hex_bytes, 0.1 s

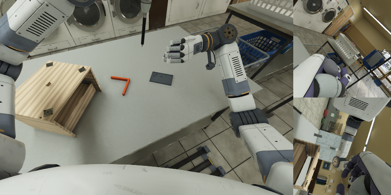R 61 274 393, -90 29 32, -38 -21 -90, 5, tips 18 32 107, 18 62 108, 7 43 73, -10 41 64, -21 39 59. L 72 58 393, 98 10 -19, -19 -1 -98, 0, tips 35 -65 102, 20 -40 66, 5 -39 66, -9 -34 62, -22 -32 59. Base. Camera 588, 0 81 58, 100 0 0

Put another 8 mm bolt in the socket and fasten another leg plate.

84F7C68568438B9898F178008008008008008008008008008008008008008008007AA8236E77D1816806FFF800800800800800800800800800800800800800800800800800800
